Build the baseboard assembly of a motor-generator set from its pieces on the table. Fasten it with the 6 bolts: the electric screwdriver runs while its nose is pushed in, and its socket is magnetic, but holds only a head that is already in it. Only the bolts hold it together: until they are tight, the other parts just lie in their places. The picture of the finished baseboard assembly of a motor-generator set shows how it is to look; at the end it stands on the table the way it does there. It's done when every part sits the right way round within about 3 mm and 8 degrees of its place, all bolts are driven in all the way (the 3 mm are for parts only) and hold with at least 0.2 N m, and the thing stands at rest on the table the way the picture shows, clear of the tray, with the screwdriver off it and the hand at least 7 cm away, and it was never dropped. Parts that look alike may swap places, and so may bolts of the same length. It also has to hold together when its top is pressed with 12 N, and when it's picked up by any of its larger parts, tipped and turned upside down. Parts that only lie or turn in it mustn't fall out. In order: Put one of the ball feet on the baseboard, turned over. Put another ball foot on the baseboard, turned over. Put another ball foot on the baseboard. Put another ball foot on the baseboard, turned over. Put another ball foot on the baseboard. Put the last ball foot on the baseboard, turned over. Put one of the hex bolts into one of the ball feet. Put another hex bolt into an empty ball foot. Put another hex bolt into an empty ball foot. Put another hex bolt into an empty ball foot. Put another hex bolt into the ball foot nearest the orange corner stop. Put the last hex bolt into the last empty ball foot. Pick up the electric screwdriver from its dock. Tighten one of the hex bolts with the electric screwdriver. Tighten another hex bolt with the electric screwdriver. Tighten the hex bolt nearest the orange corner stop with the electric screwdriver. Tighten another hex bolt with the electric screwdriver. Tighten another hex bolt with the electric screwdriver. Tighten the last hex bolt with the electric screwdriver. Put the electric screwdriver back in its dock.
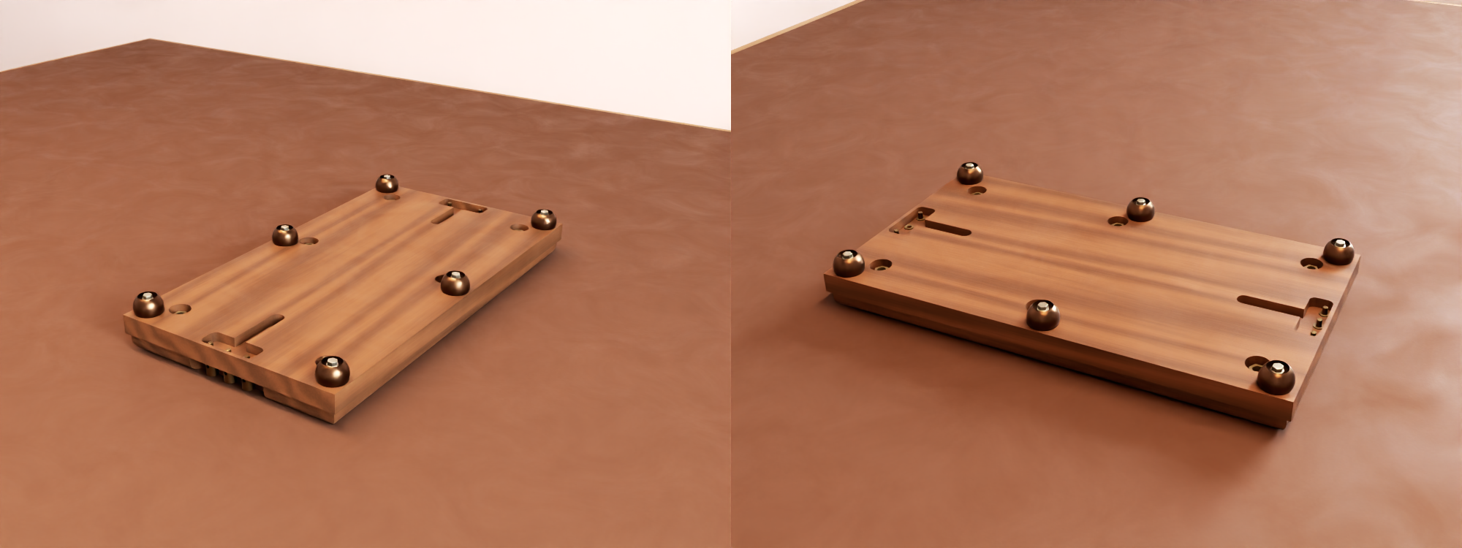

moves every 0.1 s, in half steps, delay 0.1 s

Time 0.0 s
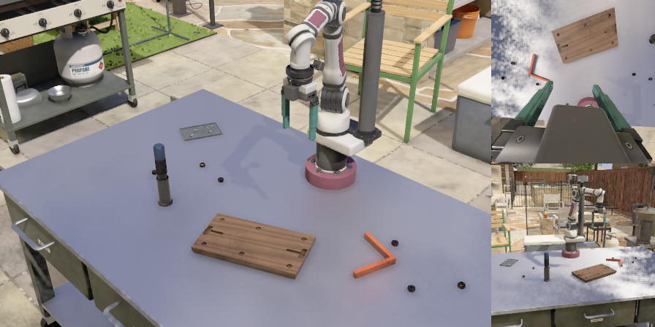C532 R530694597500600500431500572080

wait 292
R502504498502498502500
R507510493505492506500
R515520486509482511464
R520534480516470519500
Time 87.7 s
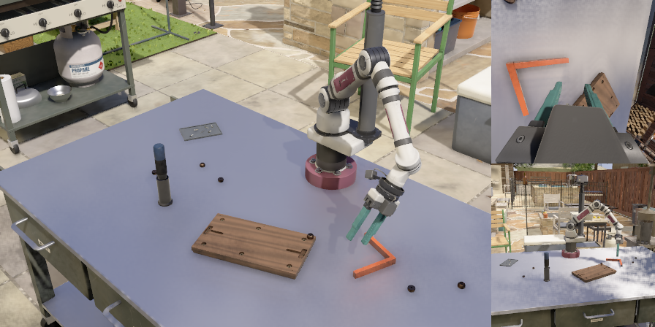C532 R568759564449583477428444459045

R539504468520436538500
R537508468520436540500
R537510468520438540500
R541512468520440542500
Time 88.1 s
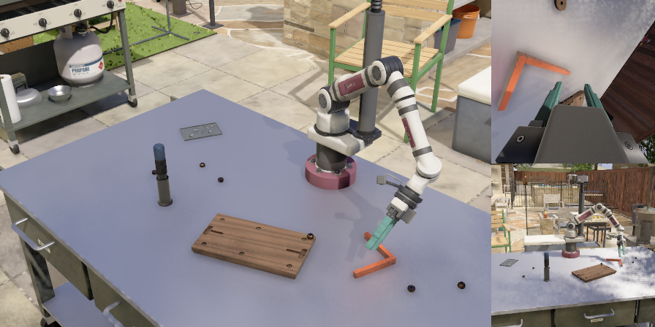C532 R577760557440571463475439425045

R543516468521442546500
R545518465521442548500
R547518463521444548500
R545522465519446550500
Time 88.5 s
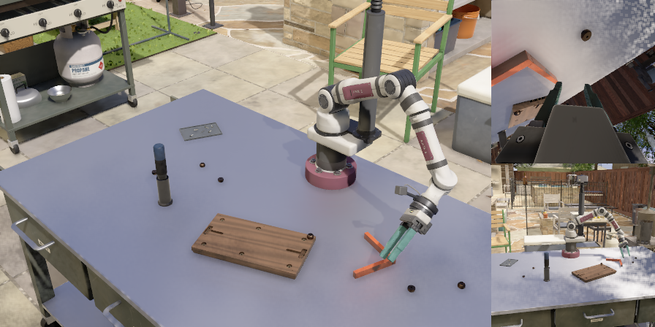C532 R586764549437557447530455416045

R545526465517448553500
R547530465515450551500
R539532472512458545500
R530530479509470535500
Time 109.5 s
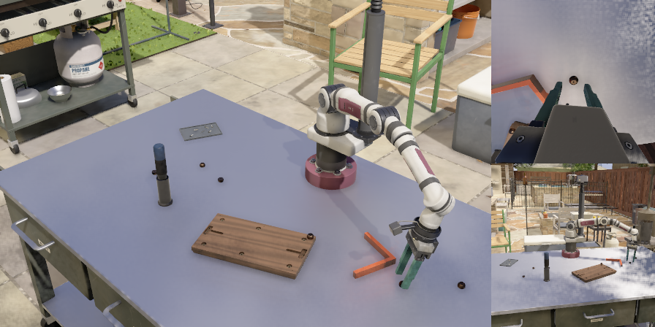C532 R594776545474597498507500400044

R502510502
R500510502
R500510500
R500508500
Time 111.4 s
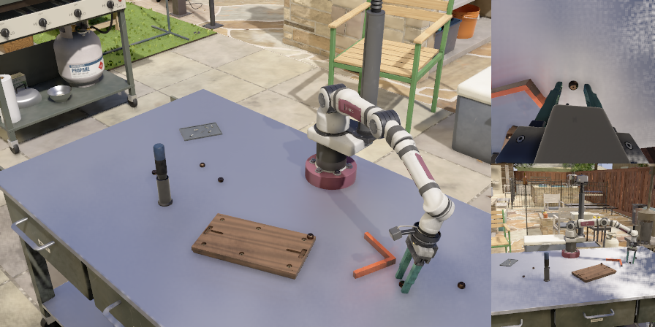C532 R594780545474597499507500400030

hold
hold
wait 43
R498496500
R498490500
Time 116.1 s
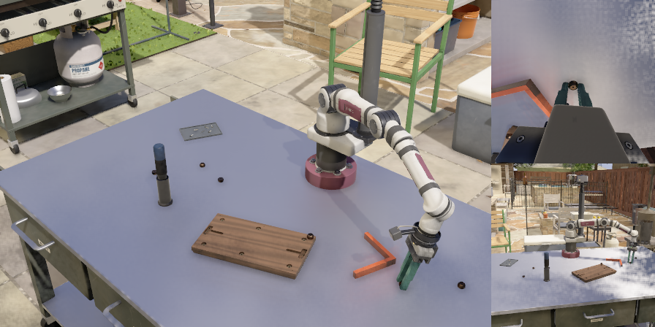C532 R594779545474597498507500400019

R490480501
R480468500502500502500
R462464502
R446464503504500502500
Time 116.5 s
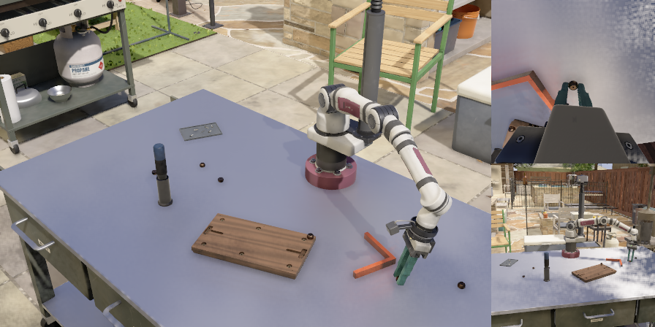C532 R589774545474597499507501400019

R428466507504498502500
R413468513504498502500
R407476515
R407486511
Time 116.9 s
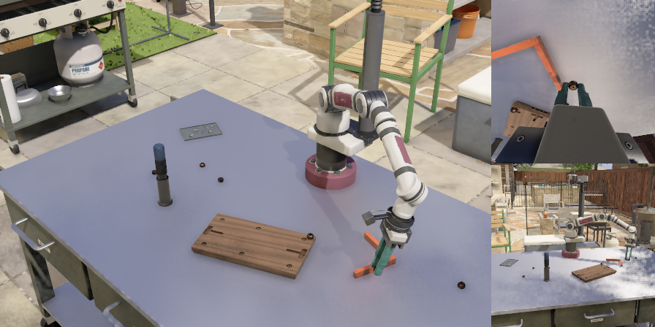C532 R571767547474597501508503400019

R404490509502500500500
R399490512
R399494514
R401500514498502502500
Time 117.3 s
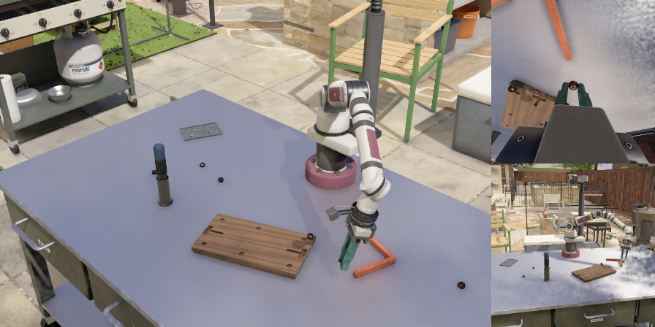C532 R550765550475597501508503400019

R405504513
R409502515498502500500
R419508516498502500500
R431516513
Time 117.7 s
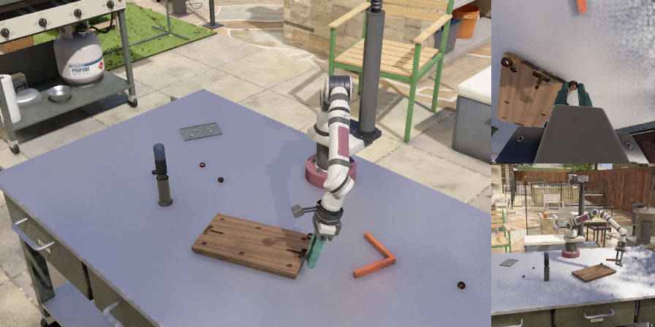C532 R531766553475597500506502400019

R448522507498500502500
R466524503
R482520502498500502500
R494512501
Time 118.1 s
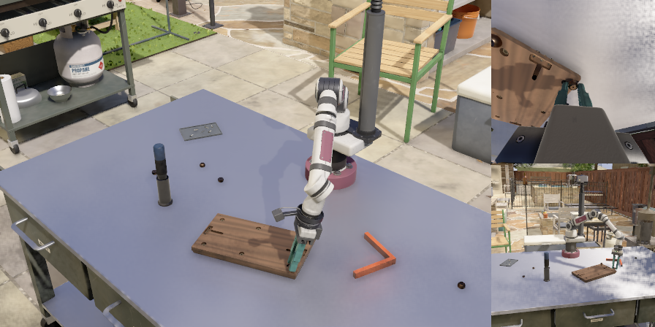C532 R522771554474597499506501400019

R500506500
hold
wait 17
R502502500
R502504500
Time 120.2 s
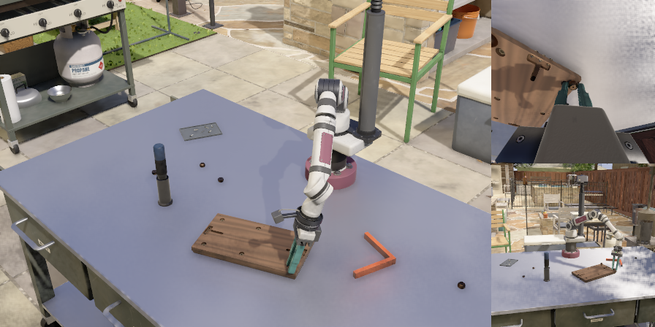C532 R522772554474597499506501400019

R502506500
R502506498
hold
R500502500
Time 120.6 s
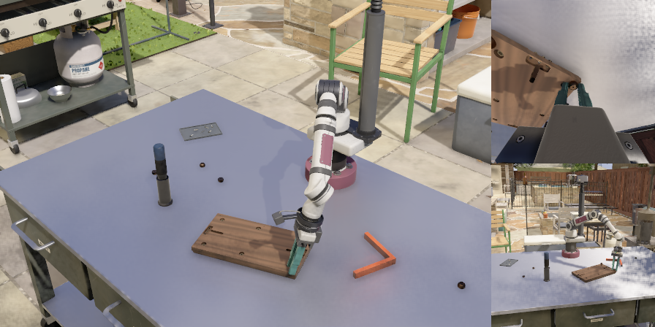C532 R523773554474597499506501400019

hold
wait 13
R500502500500500500514
R500502500500500500508
hold
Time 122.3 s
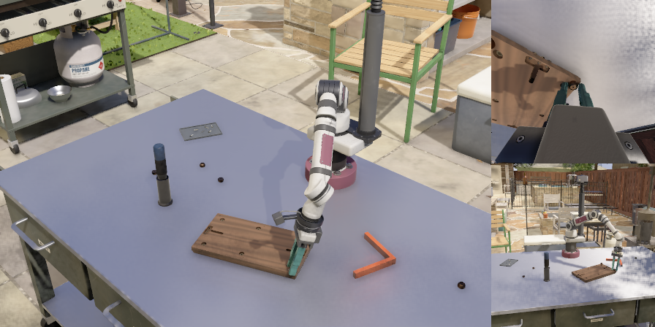C532 R523773554474597499506500400033

hold
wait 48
R500500500
R502496500
R504490500500498500517
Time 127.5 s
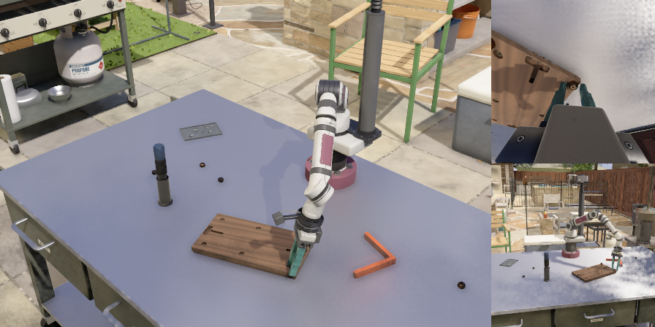C532 R523773554474597499506500400027

R516484496502494500500
R533480493502488500500
R553476487502482500500
R571478485504476500500
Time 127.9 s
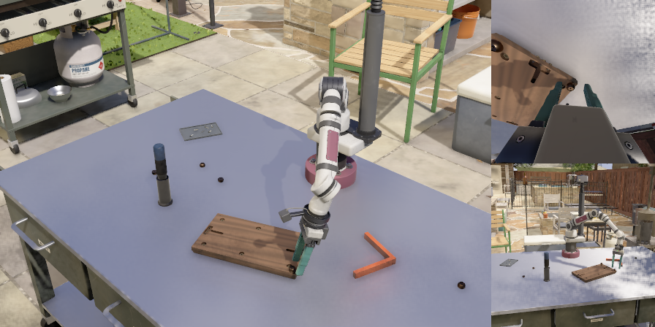C532 R530769553474597498515502401044

R587486485506470497500
R599492486504466498500
R607494485504464498500
R609494485504464498500
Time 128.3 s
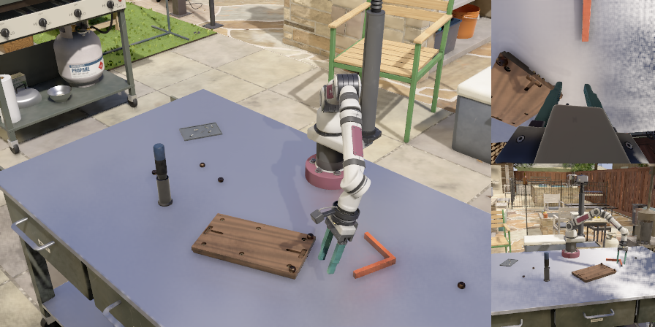C532 R551766549475597495539505408044

R607496485502464498500
R607498483502464498500
R605500486502466498500
R603502488502468496500
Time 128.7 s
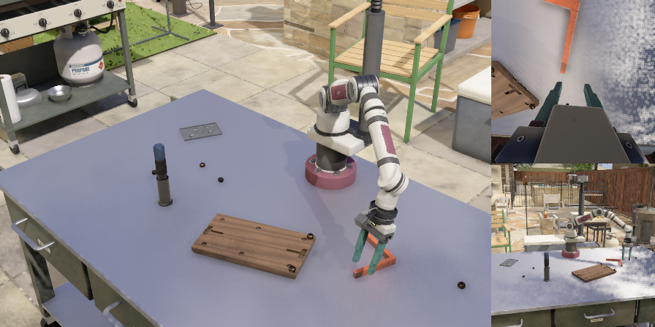C532 R574765546478597490562507422044

R603504488500466496500
R605508486498466498500
R607510487498466496500
R608510491498466496500
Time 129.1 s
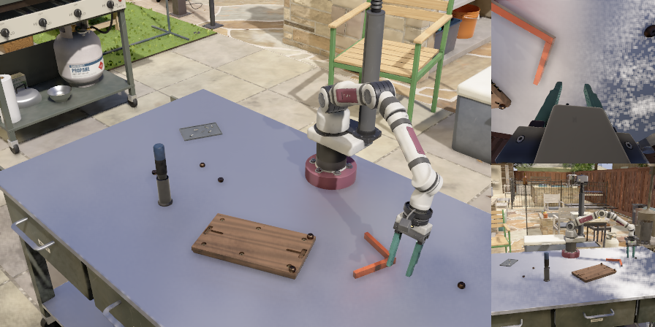C532 R597767544482597485579506440044

R608514493498466496500
R606518494496468496500
R598522496495472494500
R588524497495474494500
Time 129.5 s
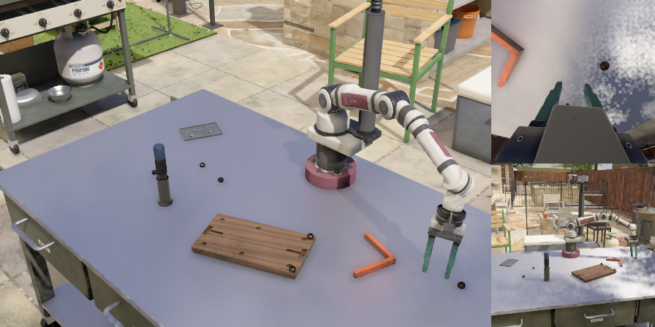C532 R619770543487597480591504460044

R570524499496478496500
R552522501496484496500
R532518499496492496500
R516514498498496496500
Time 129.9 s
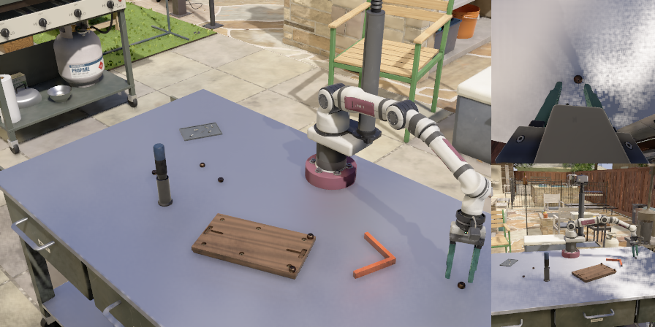C532 R631775543491597476596501471044

hold
hold
hold
hold
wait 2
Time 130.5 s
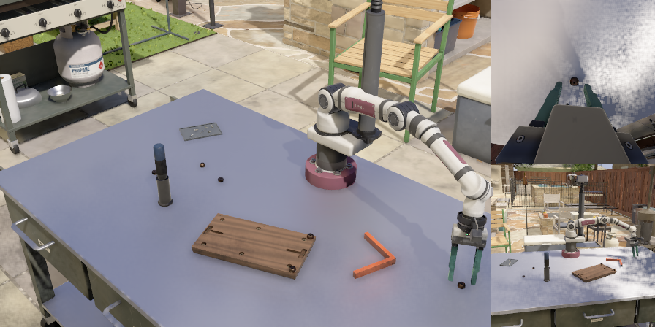C532 R632776543493597475596500472044

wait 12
R502502500
R500508498
R500510498
R502510498
R502510498
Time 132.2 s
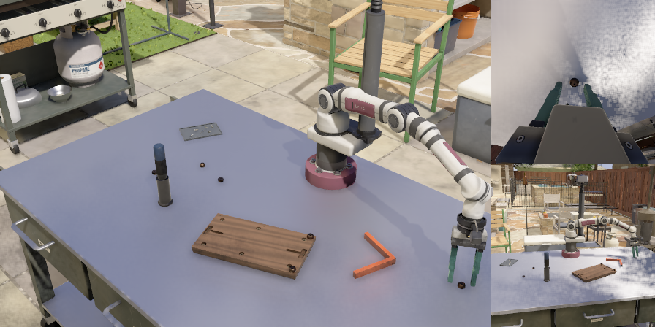C532 R632777542493597476596500472044

R500510500
R500510500
R502508500
R502506498
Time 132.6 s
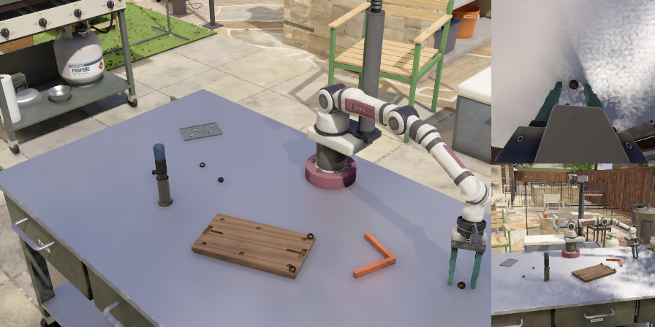C532 R632780542493597476596500472044

R502504498
R500500500
R500500500
hold
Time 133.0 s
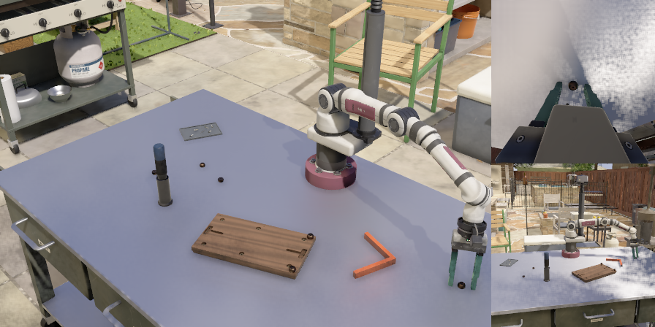C532 R632780542493597476596500472044

hold
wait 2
R500500498500500500460
R500500498500500500460
R500500498500500500460
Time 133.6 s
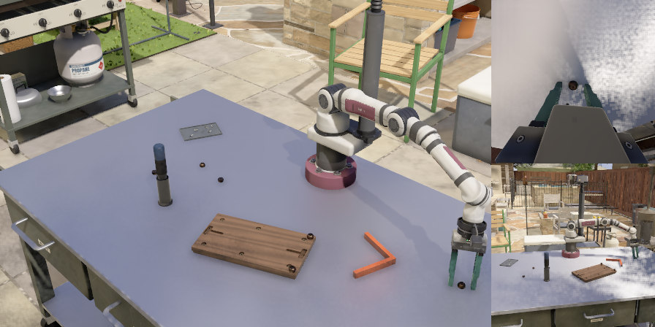C532 R632780542493597476596500472031

R500500500500500500469
hold
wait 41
R500498500
R500492500
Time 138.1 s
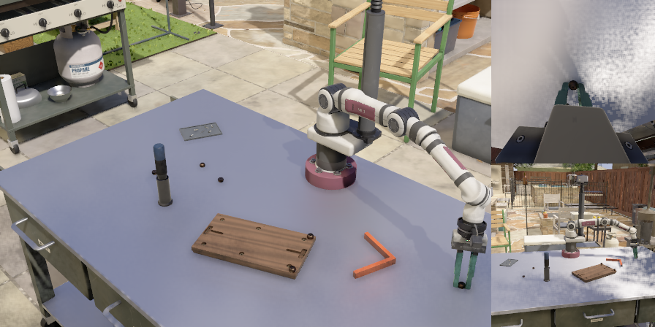C532 R632780542493597476596500472019

R496482498
R486472497500502502500
R472468499502504502500
R449464497504506502500
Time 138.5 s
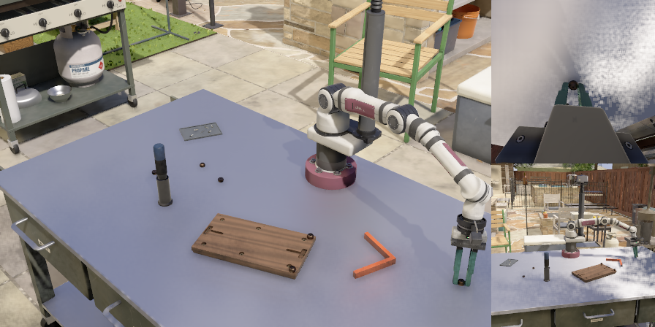C532 R630775542492597476596501471019

R427462495504506502500
R409464499504508504500
R396468502504512504500
R392472507504512504500
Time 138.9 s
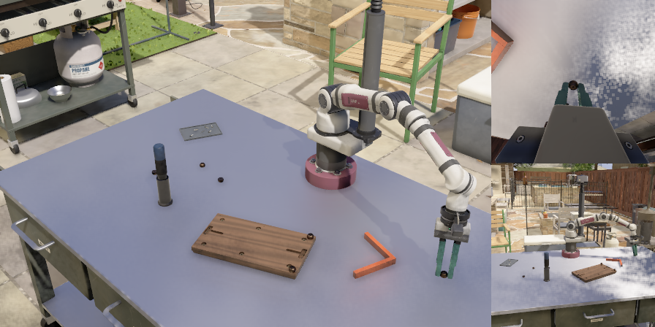C532 R613767541490597478594502466019

R392476509504512504500
R398478510504512504500
R400480510502514502500
R398482510502514502500
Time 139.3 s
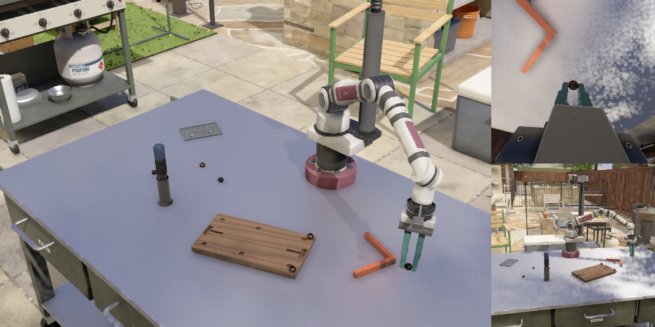C532 R591762543488597481591503458019

R396484510502514502500
R393488513500514502500
R393490515500516502500
R399492516500516500500
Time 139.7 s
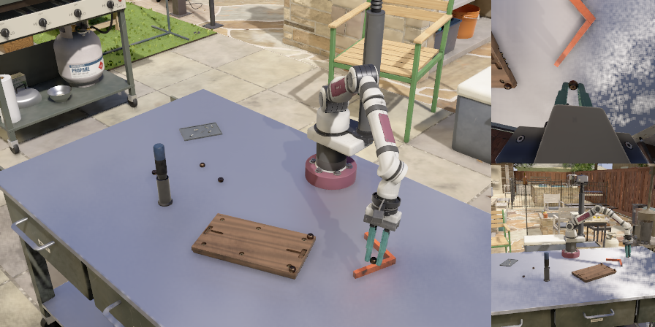C532 R568759546486598483586503448019

R403496518500514500500
R399502518500516502500
R393504518500516502500
R392504523500516502500
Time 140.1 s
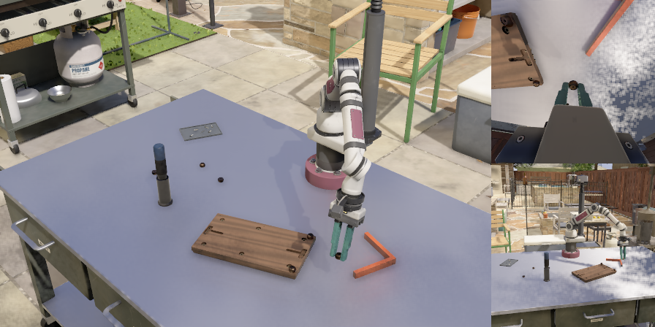C532 R547759549485598484579503439019

R396506524498518502500
R402506524498518502500
R404506525498516502500
R404510527498516502500
